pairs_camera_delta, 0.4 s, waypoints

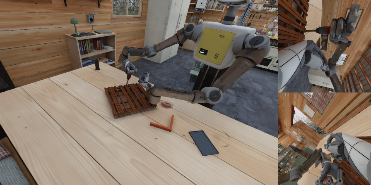R 5 -144 876, 87 40 -27, -46 51 -73, 0, tips 25 84 119, 26 83 97, 6 36 63, -12 33 59. L 51 -155 963, 22 -90 38, 81 -5 -58, 0, tips 19 -46 122, 20 -56 123, 7 -47 75, -11 -45 66. Base. Camera 605, 9 -82 -57

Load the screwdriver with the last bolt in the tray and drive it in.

R: position x=-2 y=-5 z=+4 rotation rx=-1.7 ry=+0.1 rz=-0.4 grip=+1 thumb thumb_x=+3 thumb_y=+13 thumb_z=-10 index index_x=+0 index_y=-6 index_z=-1 middle middle_x=+0 middle_y=+3 middle_z=-2 ring ring_x=+0 ring_y=+3 ring_z=-3 | L: position x=+0 y=+0 z=+0 rotation rx=-0.1 ry=-0.2 rz=-0.3 grip=+1 thumb thumb_x=+0 thumb_y=-1 thumb_z=+0 index index_x=+1 index_y=+3 index_z=-2 middle middle_x=+0 middle_y=+0 middle_z=+0 ring ring_x=+0 ring_y=+0 ring_z=-1 | base forward=+0 left=+0 turn_left=+0.0
